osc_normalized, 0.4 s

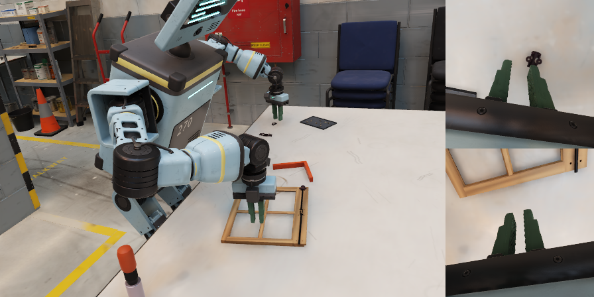R 420 -251 113, 0 0 -100, 98 20 0, 13. L 197 657 43, 0 -1 -100, -89 45 0, 24. Base. Camera 775 -1096 755, -41 81 -42, 91 41 -11

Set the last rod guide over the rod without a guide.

[0.000, 0.000, 0.000, 0.000, 0.000, 0.000, 0.77, -0.055, 0.104, -0.083, -0.008, 0.002, -0.040, 0.57, 0.000, 0.000, 0.000]
